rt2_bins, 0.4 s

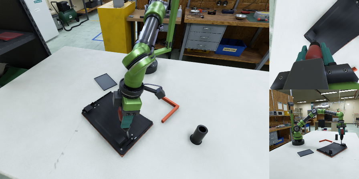R 432 -361 164, -4 -23 -97, -97 26 -3, 41. Camera 678 -441 542, -65 33 -69, 47 88 -2

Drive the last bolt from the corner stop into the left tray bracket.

0 127 129 125 128 128 128 172
